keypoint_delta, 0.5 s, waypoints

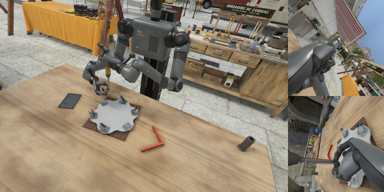R -162 550 712, 97 -11 -20, -13 45 -88, 0, tips 18 40 107, 24 53 108, 6 44 68, -13 42 61. L -179 321 771, -31 -13 94, 94 12 32, 0, tips 69 -94 79, 24 -36 68, 6 -35 66, -12 -32 63. Camera 690, 7 63 77, 99 -11 0

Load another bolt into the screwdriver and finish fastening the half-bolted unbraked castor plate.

R504499513496498476489502469t502503499i500496497m500501499r500500500 L500499500500502500500501500t498499500i500498496m500497494r500497494
